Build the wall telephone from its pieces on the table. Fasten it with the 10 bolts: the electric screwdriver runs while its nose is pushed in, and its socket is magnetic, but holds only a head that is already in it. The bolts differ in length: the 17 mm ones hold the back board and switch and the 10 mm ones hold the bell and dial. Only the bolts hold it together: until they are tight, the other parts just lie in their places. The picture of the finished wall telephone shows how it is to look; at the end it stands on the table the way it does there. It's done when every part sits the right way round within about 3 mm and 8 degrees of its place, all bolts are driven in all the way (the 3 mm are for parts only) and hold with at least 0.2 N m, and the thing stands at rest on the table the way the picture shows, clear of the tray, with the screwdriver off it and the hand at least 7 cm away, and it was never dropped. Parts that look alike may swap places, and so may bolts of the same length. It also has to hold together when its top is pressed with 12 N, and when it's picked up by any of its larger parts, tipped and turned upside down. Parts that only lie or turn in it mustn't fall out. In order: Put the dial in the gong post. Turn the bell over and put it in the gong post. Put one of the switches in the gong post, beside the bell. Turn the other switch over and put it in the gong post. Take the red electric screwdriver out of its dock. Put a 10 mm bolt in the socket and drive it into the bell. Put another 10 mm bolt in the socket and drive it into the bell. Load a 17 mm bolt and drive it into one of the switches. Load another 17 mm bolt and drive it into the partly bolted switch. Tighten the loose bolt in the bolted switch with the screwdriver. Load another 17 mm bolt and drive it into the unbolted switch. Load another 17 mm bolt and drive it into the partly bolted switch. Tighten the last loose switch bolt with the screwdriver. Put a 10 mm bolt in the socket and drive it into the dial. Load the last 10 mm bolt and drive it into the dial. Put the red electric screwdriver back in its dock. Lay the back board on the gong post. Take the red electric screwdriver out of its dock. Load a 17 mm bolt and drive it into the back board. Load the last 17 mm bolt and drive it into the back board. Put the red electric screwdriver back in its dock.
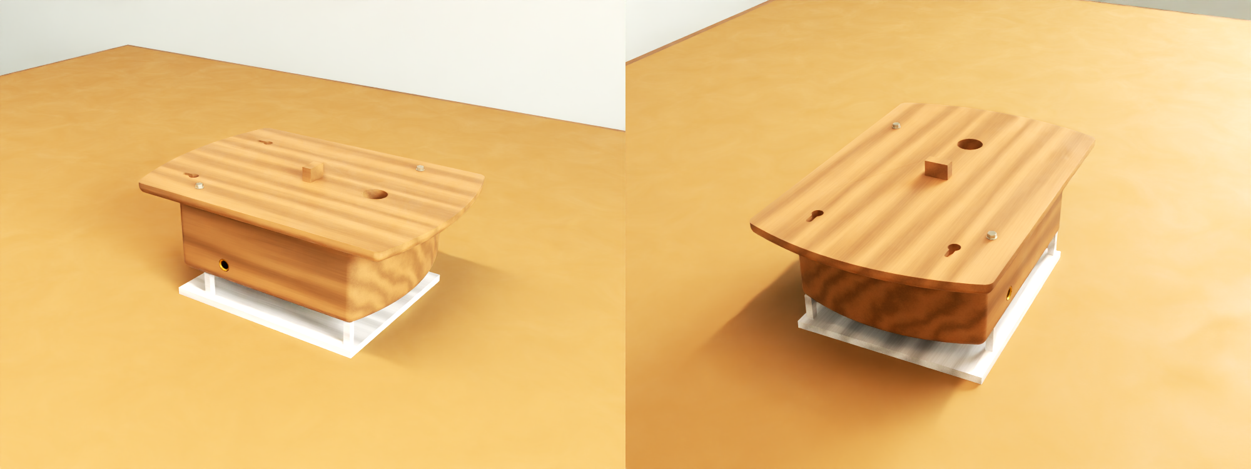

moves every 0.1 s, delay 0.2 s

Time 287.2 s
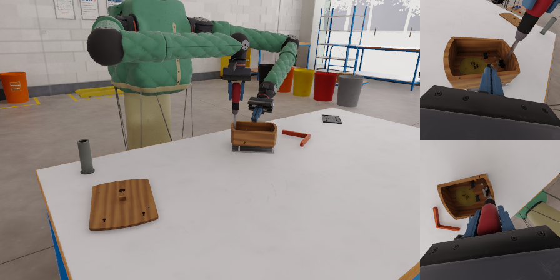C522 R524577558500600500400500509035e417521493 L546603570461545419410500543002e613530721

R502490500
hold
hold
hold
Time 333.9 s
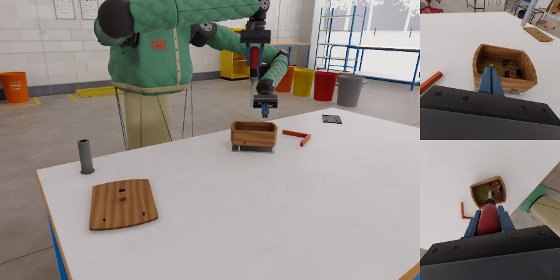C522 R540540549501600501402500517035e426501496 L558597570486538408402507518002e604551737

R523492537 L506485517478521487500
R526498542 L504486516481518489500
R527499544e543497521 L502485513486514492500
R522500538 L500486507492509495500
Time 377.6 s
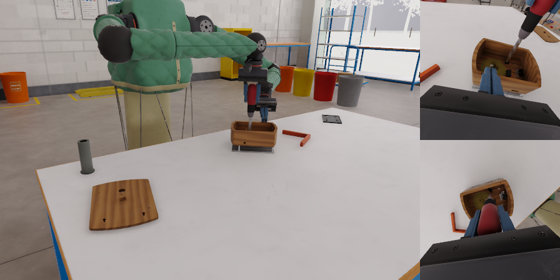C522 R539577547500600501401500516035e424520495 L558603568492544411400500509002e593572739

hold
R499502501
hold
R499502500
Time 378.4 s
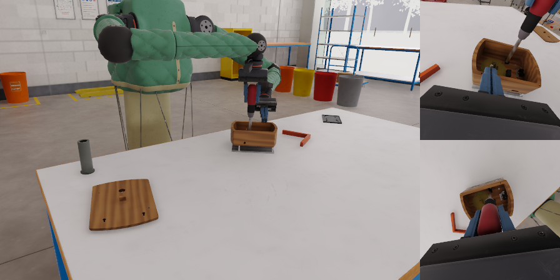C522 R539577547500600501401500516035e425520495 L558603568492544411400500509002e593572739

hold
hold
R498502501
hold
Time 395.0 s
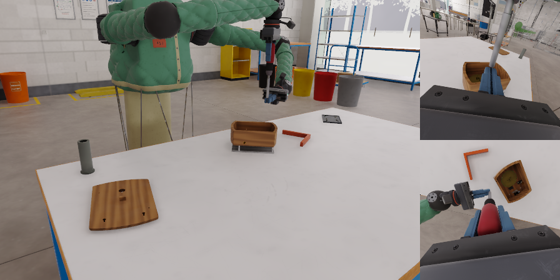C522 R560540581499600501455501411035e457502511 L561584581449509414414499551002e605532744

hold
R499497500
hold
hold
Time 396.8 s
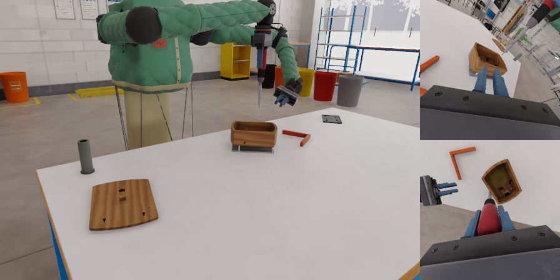C522 R548547567500600501455501411035e444506503 L578590594449520416419457539015e602523752

R485524489 L523505514517495513500
R490524495 L522506515518495513500
R493523500 L522505515519495513500
R495522503 L523505515519494513500
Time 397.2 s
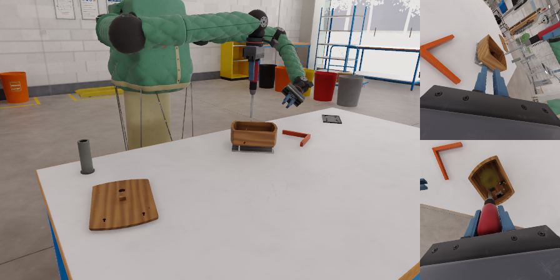C522 R541558559499600501455501411035e432513497 L589593600449530419429433520015e601519756

R497518503 L522505514519492513500
R497513502 L522505514519491512500
R497508502 L522505515519491512500
R498503501 L522505515520490512500
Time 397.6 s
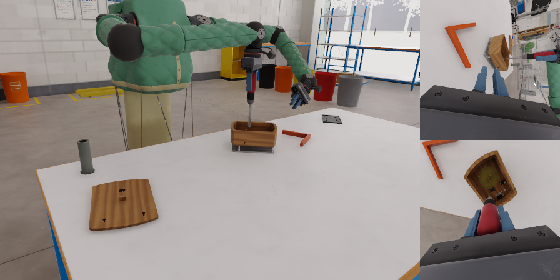C522 R539568560499600501455501411035e431519497 L599596607450542424444418492015e600517758

L523505515520489511500
R498498500 L523506515520488510500
L523506515520487510500
L522505514520486510500
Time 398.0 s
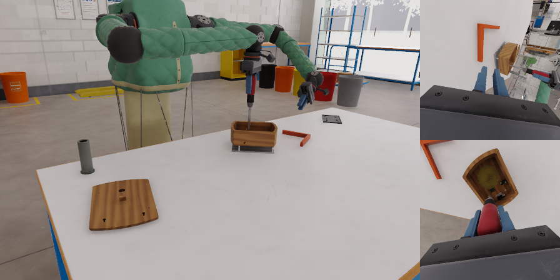C522 R539570560499600501455501411035e430520497 L610599613453554431464416459015e599515760

L522505514520485509500
L522505514520484509500
L523506515520483509500
L523506515519482508500
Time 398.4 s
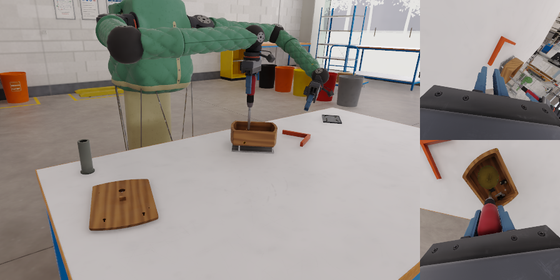C522 R539570560499600501455501411035e430520497 L621603620458567439488429430015e599514761

L523505516519480507500
L523505516520480507500
L523505515519479506500
L523505515518478505500
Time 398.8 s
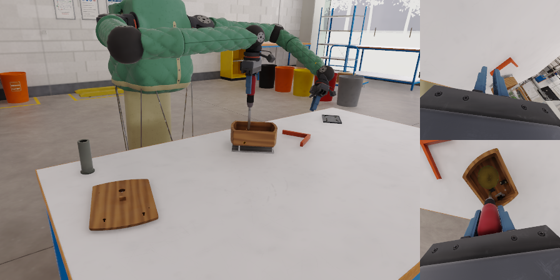C522 R539570560499600501455501411035e430520497 L631606627464578449519453414015e599514761

L524505516518477504500
L524505515518476504500
L524505515517475503500
L524504516516474502500
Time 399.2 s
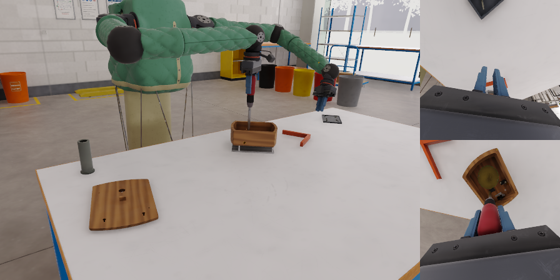C522 R539570560499600501455501411035e430520497 L643610634473588461552480417015e599514760

L523504516516474501500
L523504515515473500500
L525504516515472499500
L525504516514472499500
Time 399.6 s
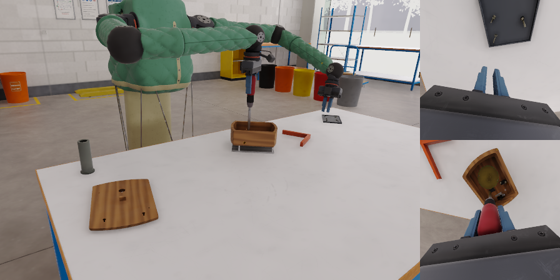C522 R539570560499600501455501411035e430520497 L653612642482595475581500441015e600515758

L525504516514471498500
L524504516513470496500e508506484
L522505515511472496500
L519507513509475496500
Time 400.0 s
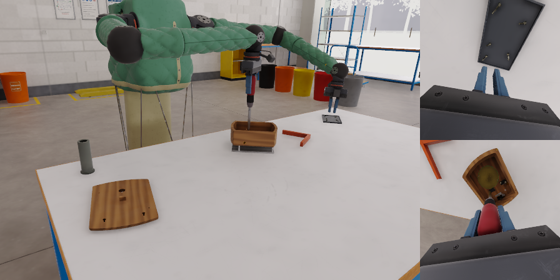C522 R539570560499600501455501411035e430520497 L665615649492599490598506482015e602517755

L513511511508481496500
L508511507505488497500
L503509504502494499500
L500506502501498499500
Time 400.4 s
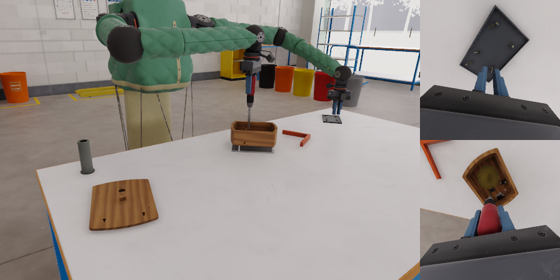C522 R539570560499600501455501411035e430520497 L672620655499600501599501517015e603518752

L499503501
L498500500
hold
hold
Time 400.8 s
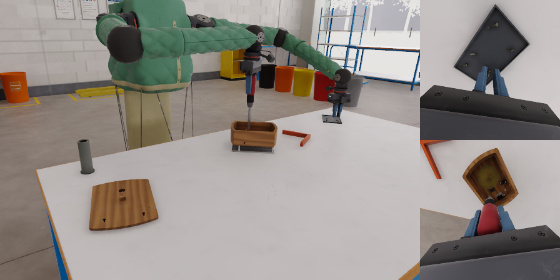C522 R539570560499600501455501411035e430520497 L673623655499600502598500520015e604520750

hold
hold
hold
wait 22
L499499500
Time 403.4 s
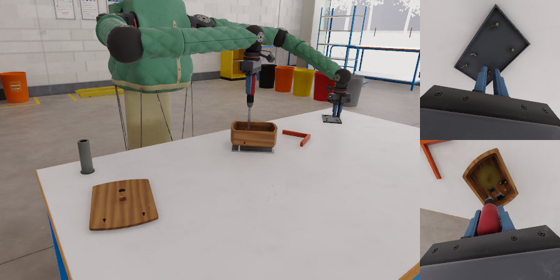C522 R539570560499600501455501411035e430520497 L673623655499600502598500520015e604520750

R499498500 L499502500500498500500
R499499500 L499505501500496500500
R499501500 L499507501500496500500
R499502500 L499507501
R498501500 L499504500500499500500
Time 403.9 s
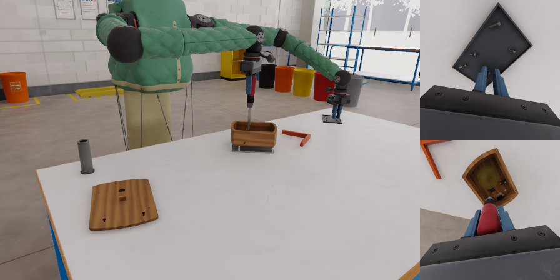C522 R539571560499600501455501411035e430520497 L673625655499600502597500523015e604520750

R498500501 L499502500
hold
hold
hold
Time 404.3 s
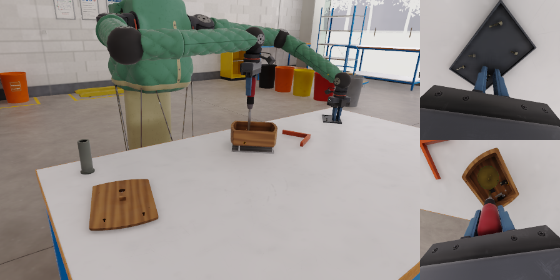C522 R539572560499600501455501411035e430521497 L673627655499600502597500525015e604521749

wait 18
R499498500 L499499500500500500485
R499499500
R499501500
R499502501
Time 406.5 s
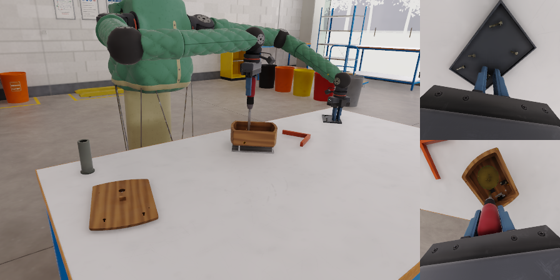C522 R539572560499600501455501411035e430521497 L673627655499600502597501525015e604521749

R499502501
R498501500
R498500500
hold
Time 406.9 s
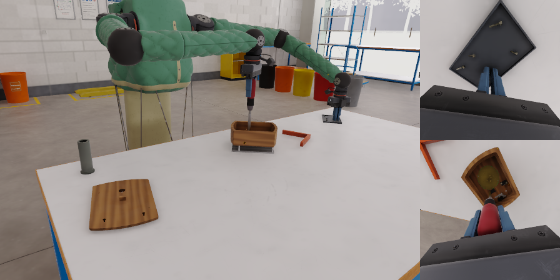C522 R539574560499600501455501411035e430522497 L673627655499600502597501525006e604521749

L498498500
L498497500
L497496501
L495496501
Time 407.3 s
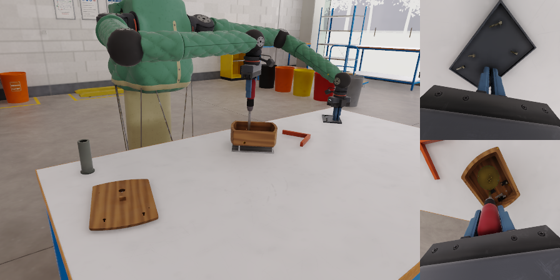C522 R539574560499600502455501411035e430522497 L673627655499600502597501525006e604521749

L493497502
hold
L497499501500500500515
L498499500500500500509
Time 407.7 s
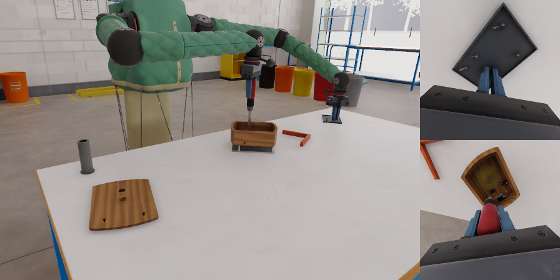C522 R539574560499600502455501411035e430522497 L671627656499600502597500525006e604521750

hold
hold
hold
hold
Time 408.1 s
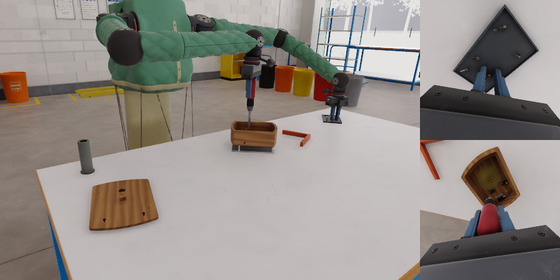C522 R539574560499600502455501411035e430522497 L671627656499600502597501525015e604521750

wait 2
L499497500
L499495500
L499492497
L500489492
L501488489
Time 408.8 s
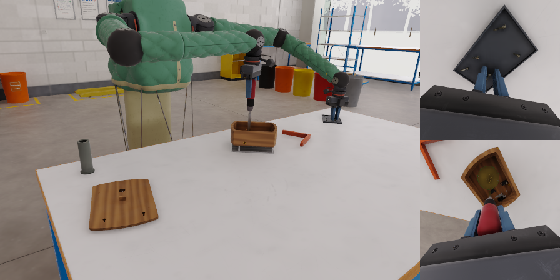C522 R539574560499600502455501411035e430522497 L671626656499600502597501525015e604521750

L502490489e507504485
Re506500502 L501493492
hold
hold
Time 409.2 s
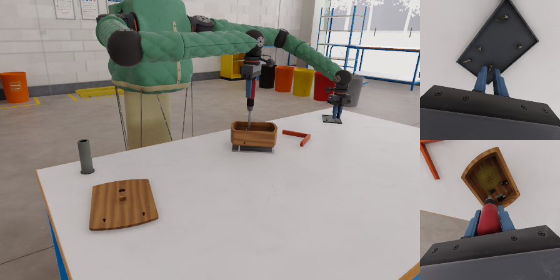C522 R539574560500600502455501411035e430523497 L672624651499600502597501525015e605521748

hold
hold
hold
hold
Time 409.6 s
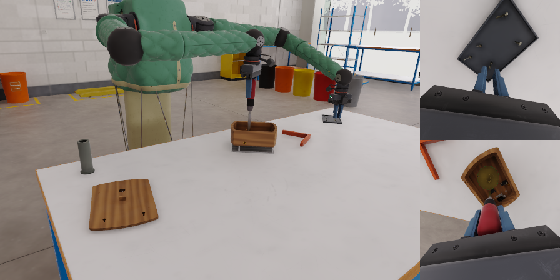C522 R539574560499600501455501411035e430522497 L672622651499600502597501525015e605520747

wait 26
L499498500500500500497
R499498501 L499499500500501500500
R499497501 L499501500500503500507
L498503500500504499500
L498504500500505499500
